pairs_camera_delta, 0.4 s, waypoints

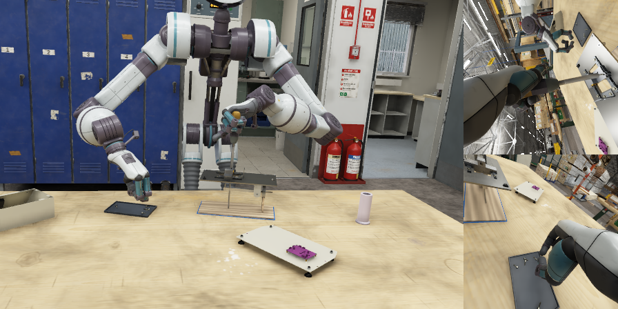R -301 150 1344, 3 95 32, 67 22 -71, 0, tips 24 46 133, 27 71 135, 9 55 93. L 27 -68 1344, 16 61 -78, 95 12 29, 0, tips 83 -119 97, 31 -43 92, 8 -42 74. Base. Camera 532, 6 -97 -24

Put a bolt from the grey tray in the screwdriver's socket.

R: position x=+0 y=+1 z=+0 thumb thumb_x=+0 thumb_y=+0 thumb_z=+0 index index_x=+0 index_y=-1 index_z=+0 middle middle_x=+0 middle_y=+0 middle_z=-1 | L: position x=+1 y=-1 z=+0 rotation rx=-0.2 ry=+0.0 rz=+0.0 thumb thumb_x=+0 thumb_y=+1 thumb_z=+1 index index_x=+0 index_y=-2 index_z=-7 middle middle_x=+0 middle_y=-5 middle_z=-4 | base forward=+0 left=+0 turn_left=+0.0
